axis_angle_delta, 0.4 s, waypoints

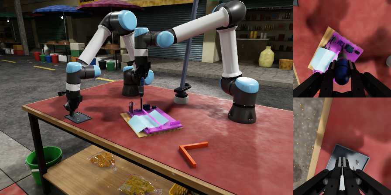R 625 -397 30, 5 -16 -99, -96 -29 0, 2. L 353 -91 207, 0 0 -100, -100 -3 0, 29. Camera 1262 600 482, -77 -55 -31, -58 81 0

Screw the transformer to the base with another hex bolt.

right position: -0.4 0.4 2.3; rotation: 0.72 0.66 0.20 3.7; gripper: 0.0
left position: 0.0 0.0 -0.3; rotation: -0.95 0.29 -0.12 0.3; gripper: 0.0
